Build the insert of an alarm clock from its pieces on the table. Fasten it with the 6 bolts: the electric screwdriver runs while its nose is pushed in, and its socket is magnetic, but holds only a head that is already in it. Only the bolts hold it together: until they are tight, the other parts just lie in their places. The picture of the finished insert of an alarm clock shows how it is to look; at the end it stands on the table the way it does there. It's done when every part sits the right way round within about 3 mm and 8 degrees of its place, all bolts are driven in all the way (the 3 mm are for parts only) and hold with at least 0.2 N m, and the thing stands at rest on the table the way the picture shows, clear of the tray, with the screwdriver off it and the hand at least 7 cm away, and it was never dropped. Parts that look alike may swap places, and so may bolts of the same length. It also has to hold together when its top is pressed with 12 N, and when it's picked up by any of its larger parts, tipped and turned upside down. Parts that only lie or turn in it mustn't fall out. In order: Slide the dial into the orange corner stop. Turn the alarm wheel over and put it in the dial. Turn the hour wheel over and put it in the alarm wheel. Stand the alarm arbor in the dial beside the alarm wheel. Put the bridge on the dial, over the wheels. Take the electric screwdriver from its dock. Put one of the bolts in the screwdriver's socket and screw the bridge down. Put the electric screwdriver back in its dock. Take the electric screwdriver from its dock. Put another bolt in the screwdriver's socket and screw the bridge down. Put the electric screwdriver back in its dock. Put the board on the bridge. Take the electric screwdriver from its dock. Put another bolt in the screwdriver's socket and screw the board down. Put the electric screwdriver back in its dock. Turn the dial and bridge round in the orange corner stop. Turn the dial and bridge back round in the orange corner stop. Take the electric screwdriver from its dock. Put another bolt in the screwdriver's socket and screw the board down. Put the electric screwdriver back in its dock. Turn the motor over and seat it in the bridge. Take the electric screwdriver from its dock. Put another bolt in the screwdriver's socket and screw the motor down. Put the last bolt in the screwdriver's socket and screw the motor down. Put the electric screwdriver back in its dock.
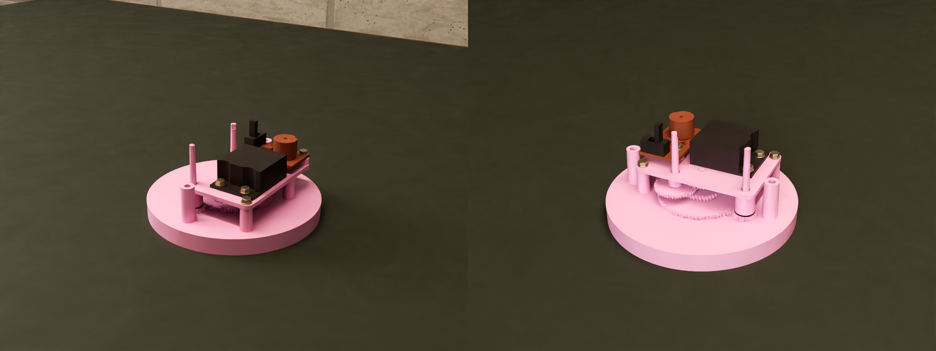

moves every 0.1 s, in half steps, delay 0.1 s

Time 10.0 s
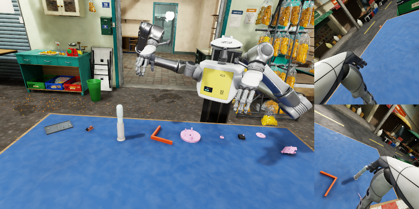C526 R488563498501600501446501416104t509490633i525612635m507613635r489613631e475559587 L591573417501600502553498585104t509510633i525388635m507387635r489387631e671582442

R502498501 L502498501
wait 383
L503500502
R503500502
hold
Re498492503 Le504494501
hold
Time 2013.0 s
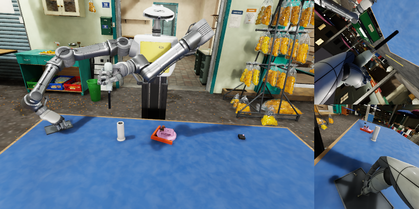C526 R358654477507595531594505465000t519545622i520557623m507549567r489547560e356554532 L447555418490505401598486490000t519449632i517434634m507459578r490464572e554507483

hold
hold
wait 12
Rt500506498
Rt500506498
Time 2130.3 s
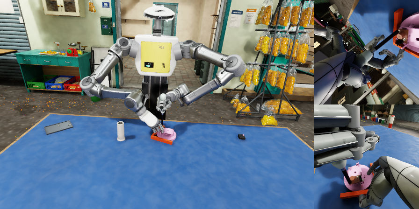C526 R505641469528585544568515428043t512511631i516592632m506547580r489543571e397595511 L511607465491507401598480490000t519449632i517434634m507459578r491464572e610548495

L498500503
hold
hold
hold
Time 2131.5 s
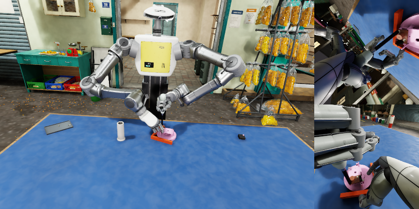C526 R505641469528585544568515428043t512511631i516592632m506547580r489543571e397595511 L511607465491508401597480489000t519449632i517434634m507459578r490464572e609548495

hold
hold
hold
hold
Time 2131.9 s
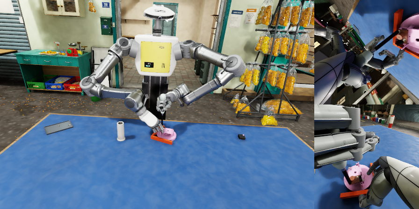C526 R505641469528585544568515428043t512511631i516592632m506547580r489543571e397595511 L511607465491508401597480489000t519449632i517434634m507459578r490464572e609548495

hold
hold
hold
hold
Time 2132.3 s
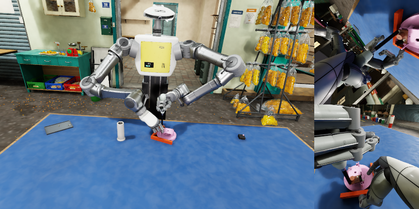C526 R505641469528585544568515428043t512511631i516592632m506547580r489543571e397595511 L511607465491508401597480489000t519449632i517434634m507459578r490464572e609548495

hold
hold
hold
hold
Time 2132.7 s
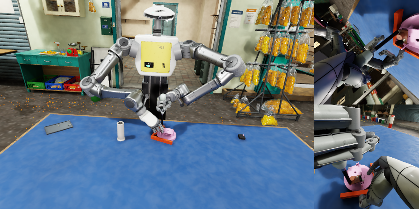C526 R505641469528585544568515428043t512511631i516592632m506547580r489543571e397595511 L511607465491508401597480489000t519449632i517434634m507459578r490464572e609548495

hold
hold
hold
hold
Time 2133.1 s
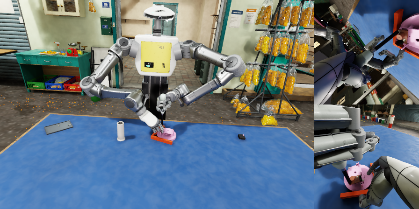C526 R505641469528585544568515428043t512511631i516592632m506547580r489543571e397595511 L511607465491508401597480489000t519449632i517434634m507459578r490464572e609548495

hold
hold
hold
hold
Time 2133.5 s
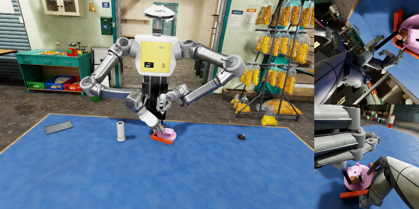C526 R505641469528585544568515428043t512511631i516592632m506547580r489543571e397595511 L511607465491508401597480489000t519449632i517434634m507459578r490464572e609548495

hold
hold
hold
hold
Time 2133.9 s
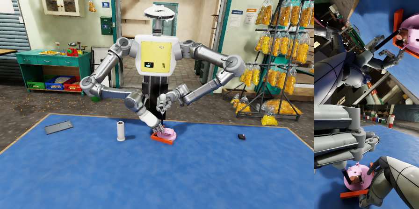C526 R505641469528585544568515428043t512511631i516592632m506547580r489543571e397595511 L511607465491508401597480489000t519449632i517434634m507459578r490464572e609548495

hold
hold
hold
hold
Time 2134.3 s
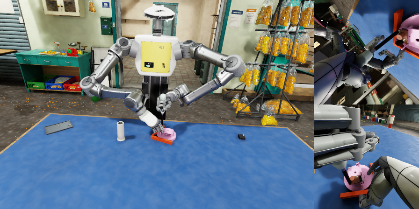C526 R505641469528585544568515428043t512511631i516592632m506547580r489543571e397595511 L511607465491508401597480489000t519449632i517434634m507459578r490464572e609548495

hold
hold
hold
hold
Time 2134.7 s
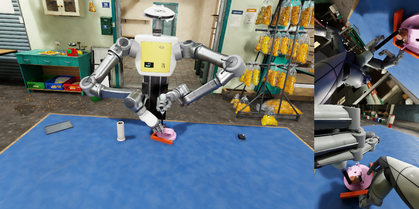C526 R505641469528585544568515428043t512511631i516592632m506547580r489543571e397595511 L511607465491508401597480489000t519449632i517434634m507459578r490464572e609548495

hold
hold
hold
hold
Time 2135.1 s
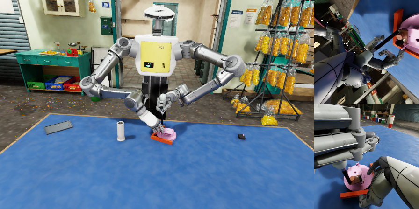C526 R505641469528585544568515428043t512511631i516592632m506547580r489543571e397595511 L511607465491508401597480489000t519449632i517434634m507459578r490464572e609548495

hold
hold
hold
hold
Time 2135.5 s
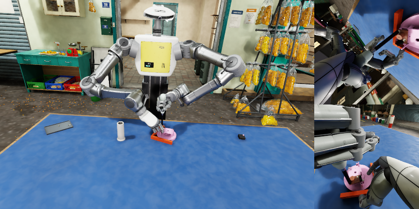C526 R505641469528585544568515428043t512511631i516592632m506547580r489543571e397595511 L511607465491508401597480489000t519449632i517434634m507459578r490464572e609548495

hold
hold
hold
hold
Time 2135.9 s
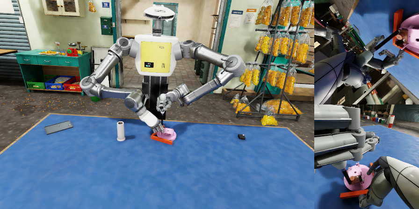C526 R505641469528585544568515428043t512511631i516592632m506547580r489543571e397595511 L511607465491508401597480489000t519449632i517434634m507459578r490464572e609548495

hold
hold
hold
hold
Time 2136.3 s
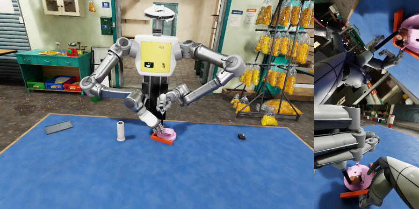C526 R505641469528585544568515428043t512511631i516592632m506547580r489543571e397595511 L511607465491508401597480489000t519449632i517434634m507459578r490464572e609548495

hold
hold
hold
hold
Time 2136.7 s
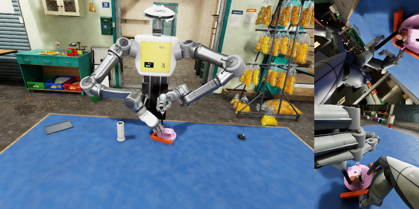C526 R505641469528585544568515428043t512511631i516592632m506547580r489543571e397595511 L511607465491508401597480489000t519449632i517434634m507459578r490464572e609548495

hold
hold
hold
hold
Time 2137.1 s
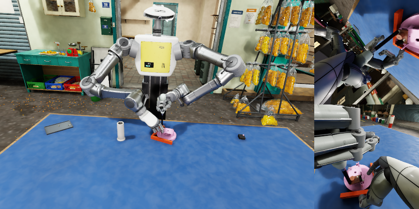C526 R505641469528585544568515428043t512511631i516592632m506547580r489543571e397595511 L511607465491508401597480489000t519449632i517434634m507459578r490464572e609548495

hold
hold
hold
hold
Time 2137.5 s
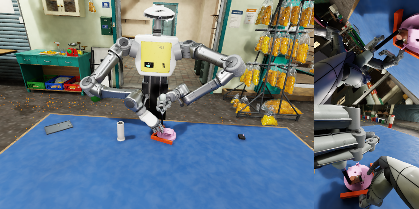C526 R505641469528585544568515428043t512511631i516592632m506547580r489543571e397595511 L511607465491508401597480489000t519449632i517434634m507459578r490464572e609548495

hold
hold
hold
hold
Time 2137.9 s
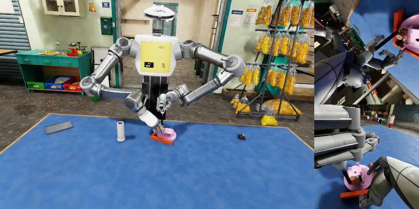C526 R505641469528585544568515428043t512511631i516592632m506547580r489543571e397595511 L511607465491508401597480489000t519449632i517434634m507459578r490464572e609548495

hold
hold
hold
hold
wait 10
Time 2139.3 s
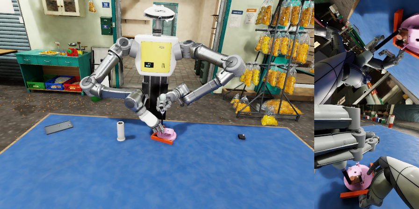C526 R505641469528585544568515428043t512511631i516592632m506547580r489543571e397595511 L511607465491508401597480489000t519449632i517434634m507459578r490464572e609548495

hold
hold
hold
hold
hold
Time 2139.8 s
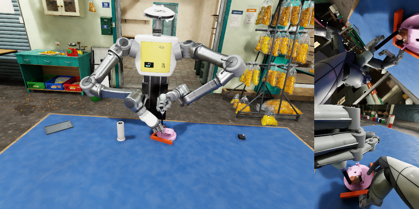C526 R505641469528585544568515428043t512511631i516592632m506547580r489543571e397595511 L511607465491508401597480489000t519449632i517434634m507459578r490464572e609548495

hold
hold
hold
hold
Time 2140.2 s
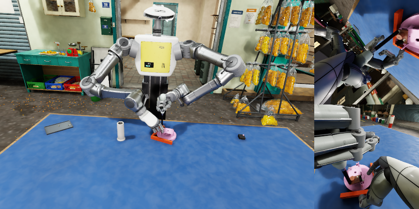C526 R505641469528585544568515428043t512511631i516592632m506547580r489543571e397595511 L511607465491508401597480489000t519449632i517434634m507459578r490464572e609548495

hold
hold
hold
hold
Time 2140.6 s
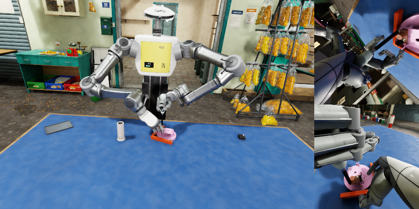C526 R505641469528585544568515428043t512511631i516592632m506547580r489543571e397595511 L511607465491508401597480489000t519449632i517434634m507459578r490464572e609548495

hold
hold
hold
hold
